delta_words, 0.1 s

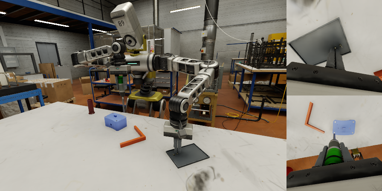R -129 160 739, 0 100 -1, -91 0 42, 35. L 129 391 486, 0 100 0, -95 0 32, 2. Base. Camera 406, -1 28 96, 100 5 0

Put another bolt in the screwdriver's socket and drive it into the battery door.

R up 1 close 10 L up 9 tipaway 0 close 2
